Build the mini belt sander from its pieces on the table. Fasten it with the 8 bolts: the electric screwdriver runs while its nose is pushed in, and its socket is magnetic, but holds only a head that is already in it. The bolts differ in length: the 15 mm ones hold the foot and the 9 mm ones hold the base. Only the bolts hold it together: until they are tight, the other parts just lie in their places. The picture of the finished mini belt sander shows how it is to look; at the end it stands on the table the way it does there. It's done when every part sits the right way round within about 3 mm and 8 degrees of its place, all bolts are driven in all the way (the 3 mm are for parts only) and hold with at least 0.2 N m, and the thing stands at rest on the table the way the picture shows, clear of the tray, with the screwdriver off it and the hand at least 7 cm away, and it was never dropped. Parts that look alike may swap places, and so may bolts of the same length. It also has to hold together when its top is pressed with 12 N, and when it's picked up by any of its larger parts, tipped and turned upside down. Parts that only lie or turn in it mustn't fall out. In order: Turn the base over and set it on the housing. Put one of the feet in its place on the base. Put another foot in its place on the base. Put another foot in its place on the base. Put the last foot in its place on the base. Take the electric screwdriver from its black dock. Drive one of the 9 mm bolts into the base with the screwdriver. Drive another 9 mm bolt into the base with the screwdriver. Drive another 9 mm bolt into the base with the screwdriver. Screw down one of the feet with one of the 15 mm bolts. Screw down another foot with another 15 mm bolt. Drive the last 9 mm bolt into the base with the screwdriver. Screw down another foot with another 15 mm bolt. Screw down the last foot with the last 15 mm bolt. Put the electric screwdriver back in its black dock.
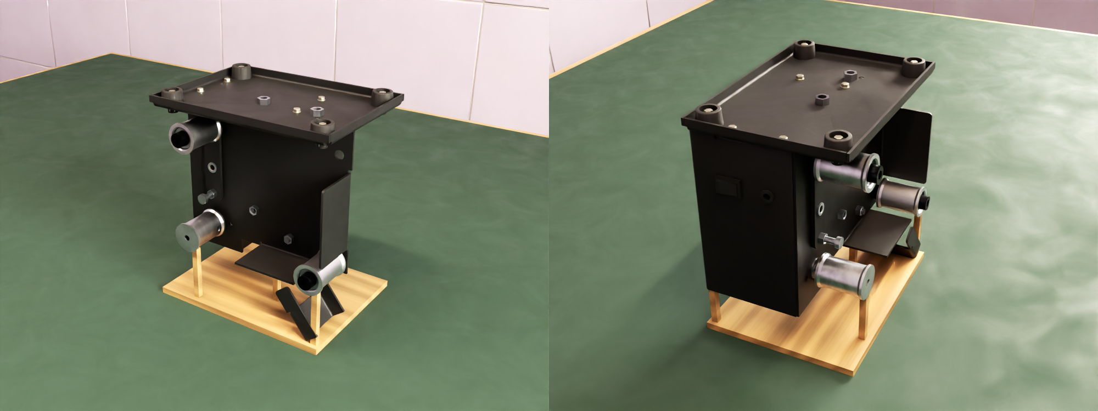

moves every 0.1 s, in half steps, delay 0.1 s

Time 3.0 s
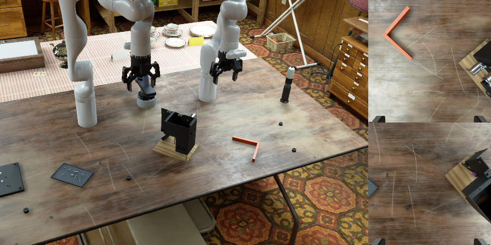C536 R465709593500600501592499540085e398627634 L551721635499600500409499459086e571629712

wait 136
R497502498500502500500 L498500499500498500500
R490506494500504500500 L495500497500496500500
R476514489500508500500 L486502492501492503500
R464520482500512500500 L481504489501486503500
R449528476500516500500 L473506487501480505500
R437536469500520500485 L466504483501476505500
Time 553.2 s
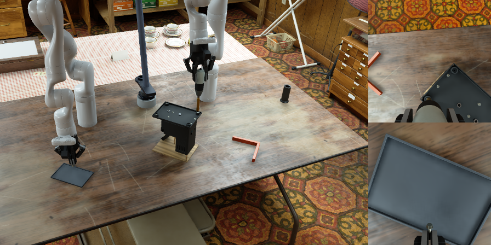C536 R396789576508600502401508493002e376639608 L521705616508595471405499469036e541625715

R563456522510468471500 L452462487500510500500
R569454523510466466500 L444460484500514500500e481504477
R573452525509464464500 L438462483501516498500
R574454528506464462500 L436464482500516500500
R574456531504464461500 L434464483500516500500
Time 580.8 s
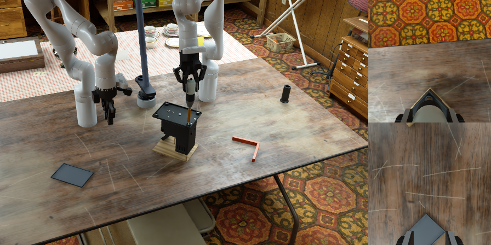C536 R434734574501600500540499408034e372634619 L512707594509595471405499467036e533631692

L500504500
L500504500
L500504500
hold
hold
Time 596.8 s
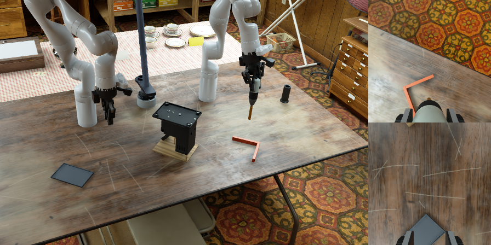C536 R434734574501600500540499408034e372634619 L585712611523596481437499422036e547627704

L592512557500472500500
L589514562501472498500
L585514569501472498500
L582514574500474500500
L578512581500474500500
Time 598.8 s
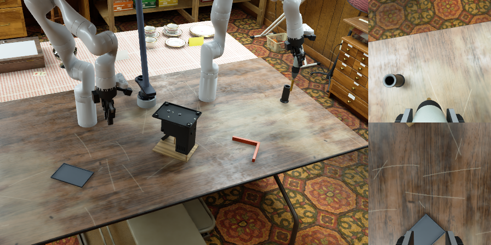C536 R434734574501600500540499408034e372634619 L648726703529595507528499404036e553625718

L513516602500480500500
L508518587500482500500
L506524566503486499500
L504536546502490501500
L503546523
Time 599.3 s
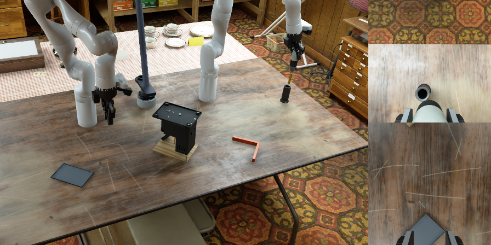C536 R434734574501600500540499408034e372634619 L651731726527595512542499409036e557625718

L502554508500498500500
L502558501
L500558500
L499554502
L497550501
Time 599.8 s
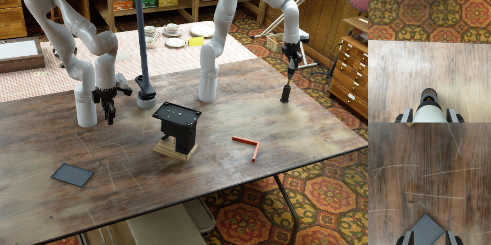C536 R434734574501600500540499408034e372634619 L652746728527595512544499410036e565627713

L497544501
L498534499e524508482
L500526500
L500518500
L500512500
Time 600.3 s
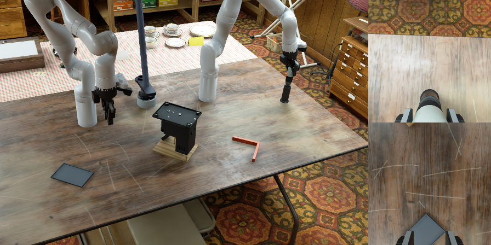C536 R434734574501600500540499408034e372634619 L652756728527595512544499410036e571629709

hold
L500500500
L500500500
hold
hold
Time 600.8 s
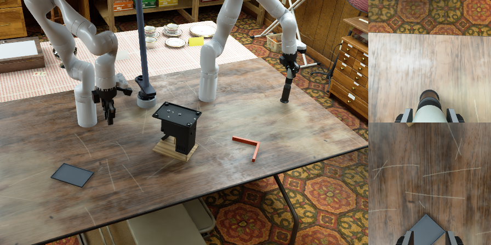C536 R434734574501600500540499408034e372634619 L652758728527595512544499410036e571630709

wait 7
L500500500500500500526
hold
hold
hold
hold
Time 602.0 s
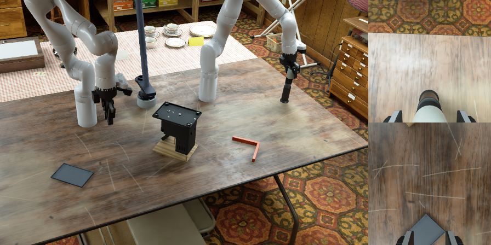C536 R434734574501600500540499408034e372634619 L652758728527595512544499410062e571630709

L500500500
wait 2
L500498500
L500490500
L500478500
L500464500
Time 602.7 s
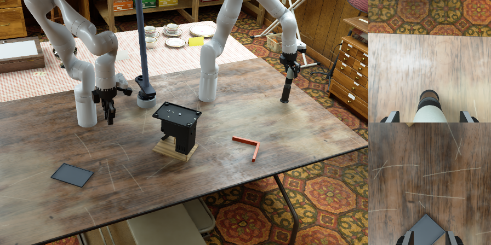C536 R434734574501600500540499408034e372634619 L652756728527595512544499410062e570629710

L500454500
L502444501
L499442502
L500442500
L499452497
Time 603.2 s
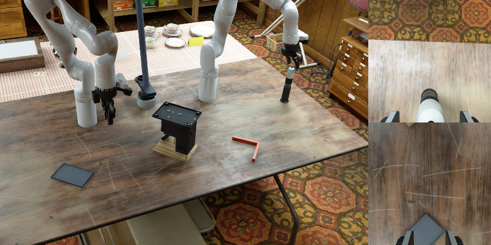C536 R434734574501600500540499408034e372634619 L652742728527595512544499410062e561626715

L500466500
L501480498
hold
hold
hold
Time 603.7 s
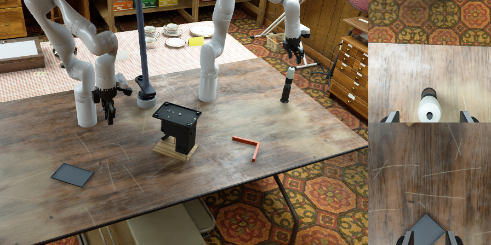C536 R434734574501600500540499408034e372634619 L652737728527595512544499410062e559626717

hold
hold
hold
hold
hold
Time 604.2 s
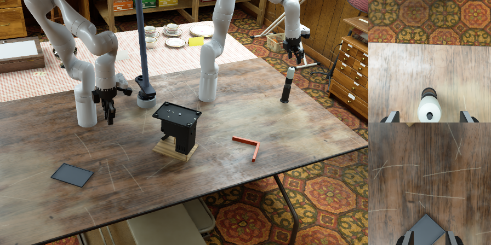C536 R434734574501600500540499408034e372634619 L652737728527595512544499410062e559626716

hold
hold
hold
hold
hold
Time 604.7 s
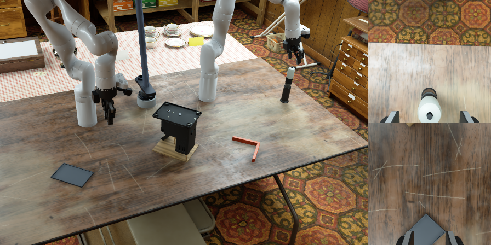C536 R434734574501600500540499408034e372634619 L652737728527595512544499410062e559626716

done
